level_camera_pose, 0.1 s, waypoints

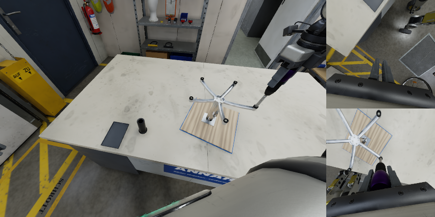R 401 255 336, 1 100 0, 95 -1 31, 37. L -463 324 121, 0 100 0, 31 0 -95, 9. Base. Head -18 50. Camera 587, 0 77 64, 100 0 0
R600564334501600500595499531037 L384581280500600500531500405009 B500500500 E500500

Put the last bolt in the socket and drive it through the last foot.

R600565334500600500595501530027 L384581280501600501531501405009 E503500
